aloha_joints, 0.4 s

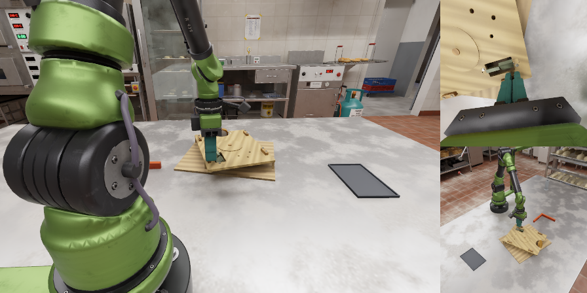R joints 16 18 -4 124 -10 44 -129, 318 -110 57, 0 0 -100, -99 -11 0, 6. Camera -174 -122 314, 90 -2 -43, -3 -100 -1
[0.274, 0.320, -0.064, 2.157, -0.170, 0.774, -2.245, 0.06]

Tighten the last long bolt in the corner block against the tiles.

[0.166, 0.311, -0.186, 2.171, -0.111, 0.773, -1.671, 0.04]
